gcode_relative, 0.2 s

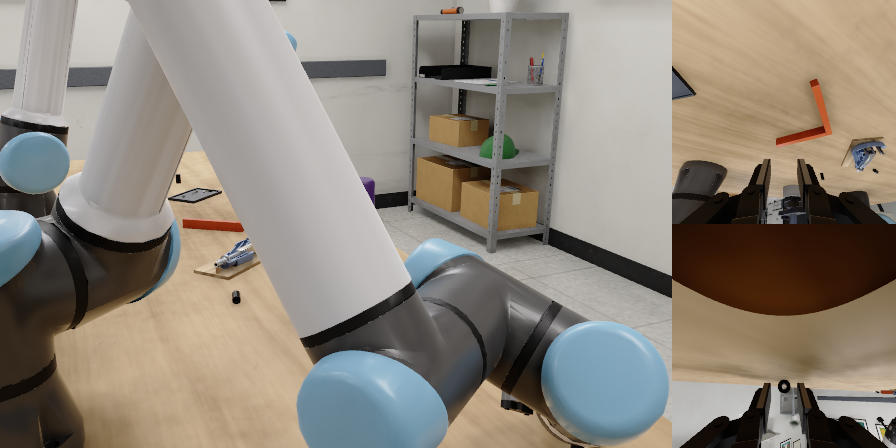R 595 -604 784, 51 64 -57, -78 63 0, 28. L 490 334 896, -49 -29 -82, 50 -87 1, 28. Camera 148 -1066 1163, 37 89 -29, 92 -38 0

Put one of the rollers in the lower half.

T1 G91 G1 X-0.1 Y-0.1 Z-0.6 A0.0 B0.0 C0.0 S0.0
